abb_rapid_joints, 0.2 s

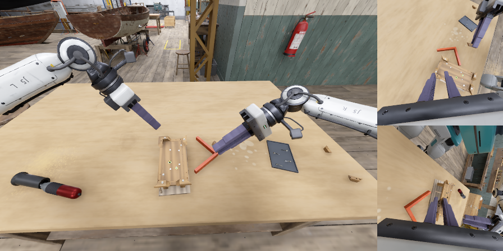R joints 81 57 -87 98 -45 66 -165, 424 -112 898, -19 77 -61, -12 60 79, 16. L joints 85 44 -71 98 -81 80 1, 506 107 948, 11 -45 -88, -80 -56 19, 28. Torso joints 288. Base. Camera 153 -3 1262, 73 -2 -68, -3 -100 0
T_ROB_R: MoveAbsJ [80.7,57.1,-87.5,97.7,-45.2,65.9,-165.3], vmax, fine, tool0;
T_ROB_R: g_MoveTo 16.3;
T_ROB_L: MoveAbsJ [84.9,44.0,-71.4,97.6,-80.8,79.6,0.7], vmax, fine, tool0;
T_ROB_L: g_MoveTo 28.1;
Set_torso [287.6];
Set_base [0.0,0.0,0.0];

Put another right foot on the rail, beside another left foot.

T_ROB_R: MoveAbsJ [77.3,54.4,-85.3,93.0,-38.0,65.6,-165.4], vmax, fine, tool0;
T_ROB_R: g_MoveTo 10.4;
T_ROB_L: MoveAbsJ [83.0,46.1,-68.8,98.0,-78.8,77.5,-9.3], vmax, fine, tool0;
